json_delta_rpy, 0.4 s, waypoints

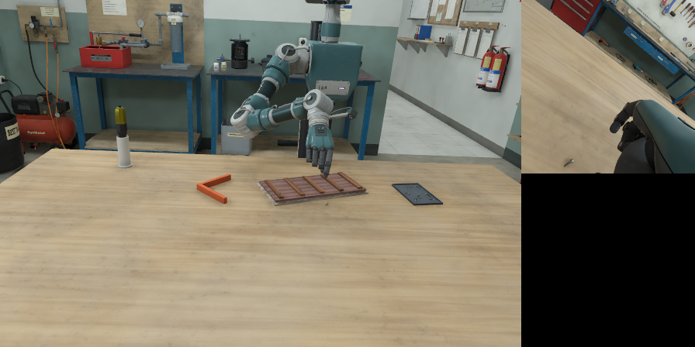R 640 -85 96, 18 2 -98, 98 -6 17, 36, tips 15 11 115, 15 81 116, 7 43 74, -10 40 66, -22 39 59. Base. Camera 1688 -298 527, -92 3 -38, 1 100 4

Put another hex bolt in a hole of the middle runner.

{"arm": {"position": {"x": 7.0, "y": 5.2, "z": -11.6}, "rotation": {"roll": 2.5, "pitch": 2.2, "yaw": 25.7}, "grip": 0.15, "thumb": {"thumb_x": 1.9, "thumb_y": 16.4, "thumb_z": -8.4}, "index": {"index_x": 1.8, "index_y": -16.6, "index_z": -7.6}, "middle": {"middle_x": 0.0, "middle_y": -0.1, "middle_z": -0.5}, "ring": {"ring_x": 0.0, "ring_y": 0.0, "ring_z": -0.5}, "little": {"little_x": 0.2, "little_y": 0.1, "little_z": 0.0}}, "base": {"forward": 0.0, "left": 0.4, "turn_left": 0.0}}
